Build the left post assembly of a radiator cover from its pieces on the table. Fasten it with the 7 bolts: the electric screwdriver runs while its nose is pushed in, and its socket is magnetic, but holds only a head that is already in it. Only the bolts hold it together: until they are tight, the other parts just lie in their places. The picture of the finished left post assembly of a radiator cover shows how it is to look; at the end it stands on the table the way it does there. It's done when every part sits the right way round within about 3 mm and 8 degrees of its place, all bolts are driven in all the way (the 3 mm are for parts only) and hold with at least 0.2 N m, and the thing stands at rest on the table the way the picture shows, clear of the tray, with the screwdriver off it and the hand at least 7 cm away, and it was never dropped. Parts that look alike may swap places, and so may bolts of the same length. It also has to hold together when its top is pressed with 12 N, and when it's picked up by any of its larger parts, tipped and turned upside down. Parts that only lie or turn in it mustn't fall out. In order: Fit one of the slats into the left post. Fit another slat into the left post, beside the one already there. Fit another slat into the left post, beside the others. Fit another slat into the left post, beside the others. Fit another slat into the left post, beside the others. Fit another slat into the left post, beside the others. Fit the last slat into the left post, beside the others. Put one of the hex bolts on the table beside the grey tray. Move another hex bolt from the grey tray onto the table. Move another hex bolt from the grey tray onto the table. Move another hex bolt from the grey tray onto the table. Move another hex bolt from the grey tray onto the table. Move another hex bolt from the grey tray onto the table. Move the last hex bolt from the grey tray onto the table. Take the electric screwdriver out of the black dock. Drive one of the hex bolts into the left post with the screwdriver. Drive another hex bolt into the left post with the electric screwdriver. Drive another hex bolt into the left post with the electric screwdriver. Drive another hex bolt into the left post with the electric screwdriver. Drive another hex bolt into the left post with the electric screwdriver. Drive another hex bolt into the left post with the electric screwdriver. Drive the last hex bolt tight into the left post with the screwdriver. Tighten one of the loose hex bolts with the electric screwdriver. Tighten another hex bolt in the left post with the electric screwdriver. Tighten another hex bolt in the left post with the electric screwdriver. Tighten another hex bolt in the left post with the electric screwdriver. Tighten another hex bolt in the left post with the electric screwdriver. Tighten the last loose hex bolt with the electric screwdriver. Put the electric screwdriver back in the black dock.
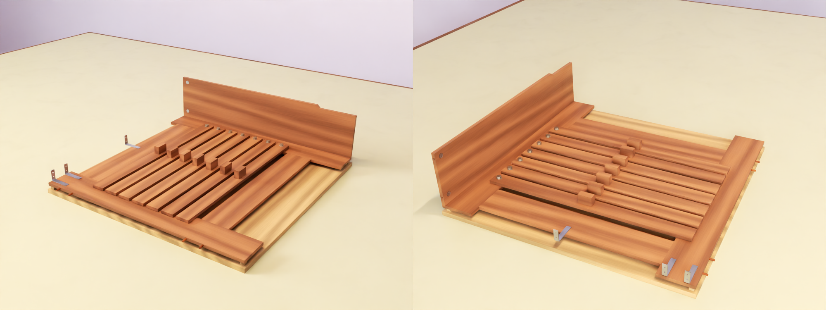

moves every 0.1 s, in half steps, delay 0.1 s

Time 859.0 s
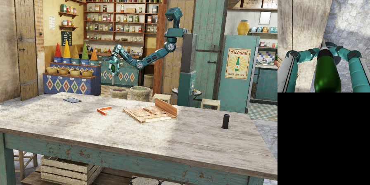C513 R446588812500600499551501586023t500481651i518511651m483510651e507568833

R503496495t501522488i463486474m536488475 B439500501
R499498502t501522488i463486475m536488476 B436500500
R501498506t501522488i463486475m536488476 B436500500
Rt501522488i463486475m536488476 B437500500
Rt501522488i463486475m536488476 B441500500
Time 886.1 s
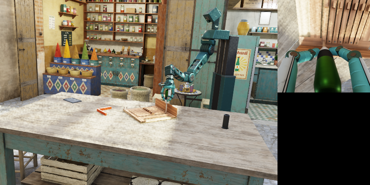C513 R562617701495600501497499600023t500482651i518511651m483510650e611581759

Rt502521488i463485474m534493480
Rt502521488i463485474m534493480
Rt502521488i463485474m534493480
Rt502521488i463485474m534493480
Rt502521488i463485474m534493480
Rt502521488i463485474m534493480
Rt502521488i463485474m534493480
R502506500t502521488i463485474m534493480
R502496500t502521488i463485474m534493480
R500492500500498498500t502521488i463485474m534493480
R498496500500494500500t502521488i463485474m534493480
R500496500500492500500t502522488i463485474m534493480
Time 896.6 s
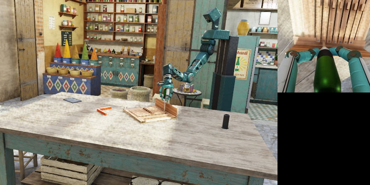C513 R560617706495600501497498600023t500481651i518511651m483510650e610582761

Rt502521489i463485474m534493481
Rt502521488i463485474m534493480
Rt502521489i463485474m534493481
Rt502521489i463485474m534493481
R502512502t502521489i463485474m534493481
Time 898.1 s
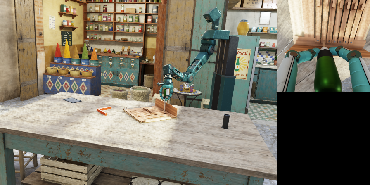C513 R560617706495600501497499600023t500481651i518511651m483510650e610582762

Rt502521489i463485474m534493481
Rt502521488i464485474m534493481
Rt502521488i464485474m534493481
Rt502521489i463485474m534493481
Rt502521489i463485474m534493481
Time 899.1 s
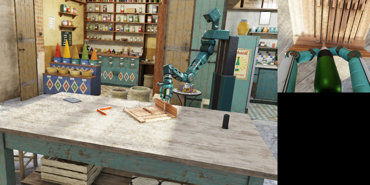C513 R560617706495600501497499600023t500481651i518511651m483510650e610582762

Rt502521488i463485474m534493481
Rt502521488i464485474m534493481
Rt502521488i464485474m534493481
Rt502521489i463485474m534493481
Rt502521489i463484474m534493481
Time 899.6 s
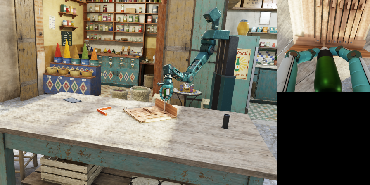C513 R560617706495600501497499600023t500481651i518511651m483510650e610582762

Rt502521488i463485474m534493481
Rt502521488i464485474m534493481
Rt502521488i464485474m534493481
Rt502521489i463485474m534493481
Rt502521489i463484474m534493481
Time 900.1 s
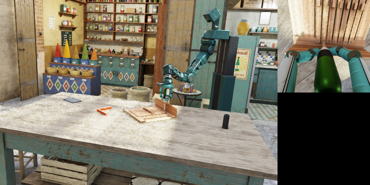C513 R560617706495600501497499600023t500481651i518511651m483510650e610582762

Rt502521488i463485474m534493481
Rt502521488i464485474m534493481
Rt502521488i464485474m534493481
Rt502521489i463485474m534493481
Rt502521489i463484474m534493481
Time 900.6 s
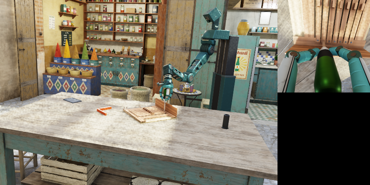C513 R560617706495600501497499600023t500481651i518511651m483510650e610582762

R500500502t502521488i463485474m534493481
R500492502t502521488i464485474m534493481
R500494502500496500500t502521488i463485474m534493481
R500496500500492500500t502521488i463484473m534493480
R500494500t502521488i463484473m534493480
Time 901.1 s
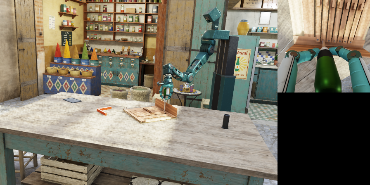C513 R560616706496600501496498600023t500481651i518511651m483510651e610582762

R500492500t502521488i463484473m534493480
R500488500t502521489i463485474m534493481
R500486500t502521489i463485474m534493481
R500492502t502521488i463484473m534493480
Rt502521488i463484473m534493480
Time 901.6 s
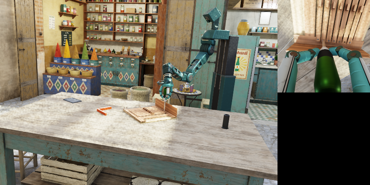C513 R559615706496600501494498600023t500481651i518511651m483510651e609581761

Rt502521488i463484473m534493480
Rt502521488i463484473m534493480
Rt502521488i463484473m534493480
Rt502521488i463484473m534493480
R500496502t502521488i463484473m534493480
R497494508t502521488i463484473m534493480
R493494515500502500500t502521488i463484473m534493480
R492496521500504500500t502521488i463484473m534493480
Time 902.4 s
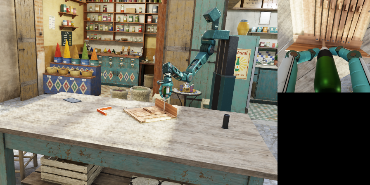C513 R559614708496600502494498600023t500481651i518511651m483510651e609581762

R492500521500504502500t502521488i463484473m534493480
R493502517498504502500t502521488i463484473m534493480
R494500511t502521488i463484473m534493480
R497498506t502521488i463484473m534493480
Rt502521488i463484473m534493480
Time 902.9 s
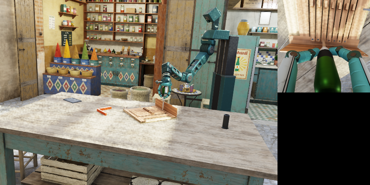C513 R557615712495600501497499600023t500481651i518511651m483510651e609582764

Rt502521488i463484473m534493480
Rt502521488i463484473m534493480
Rt502521488i463484473m534493480
Rt502521488i463484473m534493480
Rt502521488i463484473m534493480
Rt502521488i463484473m534493480
Rt502521488i463484473m534493480
Rt502521488i463484473m534493480
Rt502521488i463484473m534493480
Rt502521488i463484473m534493480
Rt502521488i463484473m534493480
Rt502521488i463484473m534493480
Rt502521488i463484473m534493480
Rt502521488i463484473m534493480
Rt502521488i463484473m534493480
Rt502521488i463484473m534493480
Rt502521488i463484473m534493480
Rt502521488i463484473m534493480
Rt502521488i463484473m534493480
Rt502521488i463484473m534493480
Rt502521488i463484473m534493480
Rt502521488i463484473m534493480
Rt502521488i463484473m534493480
Rt502521488i463484473m534493480
Rt502521488i463484473m534493480
Rt502521488i463484474m534493480
Rt502521488i463484474m534493480
Rt502521488i463484473m534493480
Rt502521488i463484473m534493480
Rt502521488i463484473m534493480
Rt502521488i463484473m534493480
R502498500502500498500t502521488i463484473m534493480
R502500500t502521488i463484473m534493480
R500502500500500498500t502521488i463484473m534493480
R500504500t502521488i463484473m534493480
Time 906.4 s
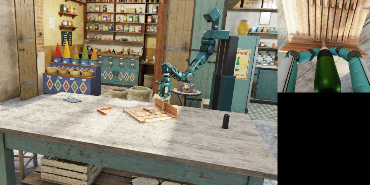C513 R557615712496600502497498600023t500481651i518511651m483510651e608582764

R500504500t502521488i463484473m534493480
R500508502t502521488i463484473m534493480
R500510502t502521488i463484473m534493480
R498512500t502521488i463484473m534493480
R500514500t502521488i463484473m534493480
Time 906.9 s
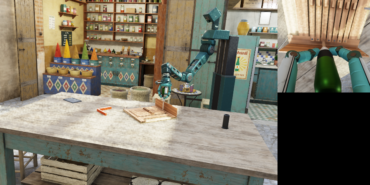C513 R557616712496600501497499600023t500481651i518511651m483510651e608582764

R500516500t502521489i463484474m534493481
Rt502521488i464484474m534493480
R502510500t502521488i463484474m534493480
R500510500t502521489i463484474m534493481
Rt502521489i463484474m534493481
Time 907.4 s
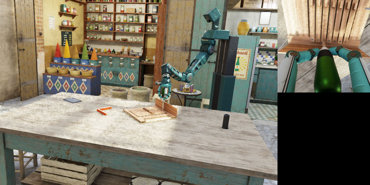C513 R557617711496600501497499600023t500481651i518511651m483510651e608582764

R500510500t502521489i463484474m534493481
Rt502521489i463484474m534493481
R502512500t502521489i463484474m534493481
Rt502521488i463484473m534493480
R502512500t502521489i463484474m534493481
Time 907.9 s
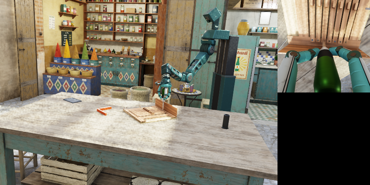C513 R557617711496600501497499600023t500481651i518511651m483510651e608582764

Rt502521488i464484474m534493480
Rt502521488i463484474m534493480
Rt502521489i463484474m534493481
Rt502521489i463484474m534493481
Rt502521489i463484474m534493481
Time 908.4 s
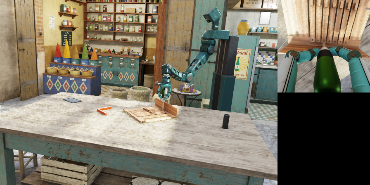C513 R557617711496600501497499600023t500481651i518511651m483510651e609582764

Rt502521489i463484474m534493481
Rt502521489i463484474m534493481
Rt502521489i463484474m534493481
R502510500t502521489i464485475m534493481
Rt502521488i464485474m534493480
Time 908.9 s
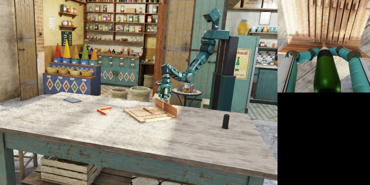C513 R557617711496600501496499600023t500481651i518511651m483510651e609582764

Rt502521488i463484474m534493480
Rt502521488i463484474m534493480
Rt502521488i464485474m534493480
Rt502521489i464485475m534493481
Rt502521488i464485474m534493480
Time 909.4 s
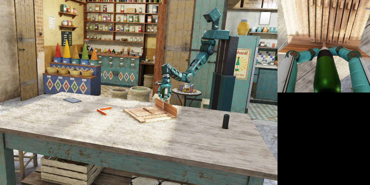C513 R557617711496600501497499600023t500481651i518511651m483510651e609582764

Rt502521488i463484474m534493480
Rt502521488i463484474m534493480
Rt502521489i464485475m534493481
Rt502521489i464485475m534493481
Rt502521488i464484474m534493480
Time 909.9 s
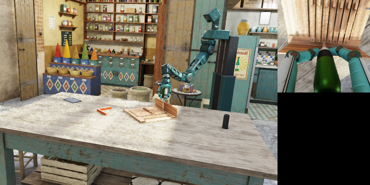C513 R557617711496600501497499600023t500481651i518511651m483510651e609582764

Rt502521488i463484474m534493480
Rt502521488i464484474m534493480
Rt502521489i464485475m534493481
Rt502521489i464485475m534493481
Rt502521488i464484474m534493480
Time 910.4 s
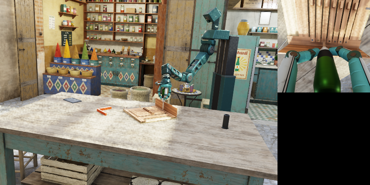C513 R557617711496600501497499600023t500481651i518511651m483510651e609582764

Rt502521488i463484474m534493480
Rt502521488i464484474m534493480
Rt502521489i464485475m534493481
Rt502521489i464485475m534493481
Rt502521488i464484474m534493480
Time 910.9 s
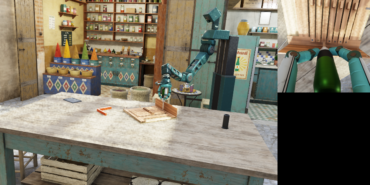C513 R557617711496600501497499600023t500481651i518511651m483510651e609582764

Rt502521488i463484474m534493480
Rt502521488i464484474m534493480
Rt502521489i464485475m534493481
Rt502521489i464485475m534493481
Rt502521488i464484474m534493480
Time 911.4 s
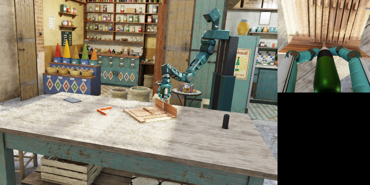C513 R557617711496600501497499600023t500481651i518511651m483510651e609582764

Rt502521488i463484474m534493480
Rt502521488i464484474m534493480
R502504500t502521489i464485475m534493481
R502496500t502521489i464485475m534493481
R502494500500498500500t502521488i464484474m534493480
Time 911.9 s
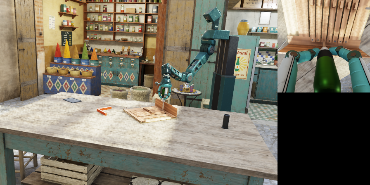C513 R557616711496600501497498600023t500481651i518511651m483510651e609582764

R500498502500494500500t502521488i463484473m534493480
R500496502500492500500t502521488i463484473m534493480
R502492500t502521488i463484474m534493480
R500490500t502521488i464484474m534493480
R500488500t502521488i464484474m534493480
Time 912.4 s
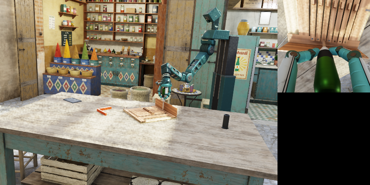C513 R557616711496600501493498600023t500481651i518511651m482510651e608582764

R502490500t502521488i463484473m534493480
R502494500t502521488i463484473m534493480
Rt502521488i463484474m534493480
Rt502521488i464484474m534493480
Rt502521488i464484474m534493480
Rt502521488i463484473m534493480
Rt502521488i463484473m534493480
Rt502521488i463484474m534493480
Rt502521488i464484474m534493480
R497496506t502521488i464484474m534493480
R496492511500502500500t502521488i463484474m534493480
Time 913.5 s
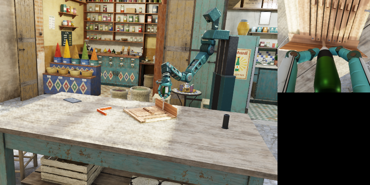C513 R557615711496600501493498600023t500481651i518511651m482510651e608582764

R493494517500504500500t502521488i463484473m534493480
R490498521498504500500t502521488i463484474m534493480
R489500518498504500500t502521488i464484474m534493480
R492500513500504500500t502521488i464484474m534493480
R497500508500502500500t502521488i463484474m534493480
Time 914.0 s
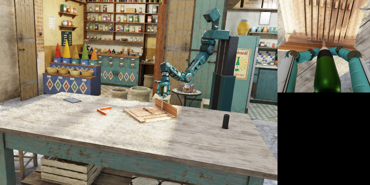C513 R555614715496600501496499600023t500481651i518511651m482510651e607582766

R499500504t502521488i463484473m534493480
Rt502521488i463484474m534493480
Rt502521488i464484474m534493480
Rt502521488i464484474m534493480
Rt502521488i463484474m534493480
Rt502521488i463484473m534493480
Rt502521488i463484474m534493480
Rt502521488i464484474m534493480
Rt502521488i464484474m534493480
Rt502521488i463484474m534493480
Rt502521488i463484473m534493480
Rt502521488i463484474m534493480
Rt502521488i464484474m534493480
Rt502521488i464484474m534493480
Rt502521488i463484474m534493480
Rt502521488i463484474m534493480
Rt502521488i463484474m534493480
Rt502521488i463484474m534493480
Rt502521488i463484474m534493480
Rt502521488i463484474m534493480
Rt502521488i463484474m534493480
Rt502521488i463484474m534493480
Rt502521488i463484474m534493480
Rt502521488i463484474m534493480
Rt502521488i463484474m534493480
Rt502521488i463484474m534493480
Rt502521488i463484474m534493480
Rt502521488i463484474m534493480
Rt502521488i463484474m534493480
Rt502521488i463484474m534493480
Rt502521488i463484474m534493480
Rt502521488i463484474m534493480
R500498500t502521488i463484474m534493480
R498498500502500500500t502521488i463484474m534493480
R498500500t502521488i463484474m534493480
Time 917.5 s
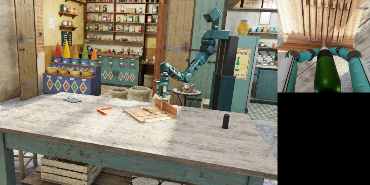C513 R554615716496600501497499600023t500481651i518511651m482510651e607582767

R500502500t502521488i463484474m534493480
R502504500t502521488i463484474m534493480
R502506500t502521489i463484474m534493480
R502508502t502521488i463484474m534493480
R500512502t502521488i463484474m534493480
